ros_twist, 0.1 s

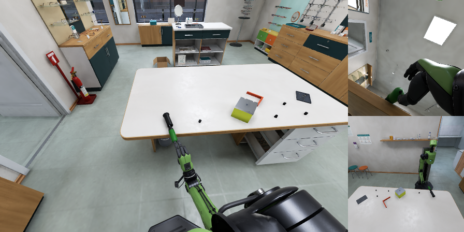R 482 -174 779, 100 -1 3, -3 7 100, 53, tips 16 16 124, 23 85 126, 6 84 125, -10 40 64. Base. Head -20 45. Camera 127 -28 1406, 66 -24 -71, -34 -94 0

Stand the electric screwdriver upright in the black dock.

twist: {linear: {x: 0.000, y: 0.000, z: 0.000}, angular: {x: 0.00, y: 0.00, z: 0.00}}
gripper: {position: 0.072}
thumb: {thumb_x: 0.000, thumb_y: 0.000, thumb_z: 0.000}
index: {index_x: 0.000, index_y: 0.000, index_z: 0.000}
middle: {middle_x: 0.000, middle_y: 0.000, middle_z: 0.000}
ring: {ring_x: 0.000, ring_y: 0.000, ring_z: 0.000}
cmd_vel: {linear: {x: 0.000, y: 0.000}, angular: {z: 0.00}}
head: {pan: 0.00, tilt: 0.00}
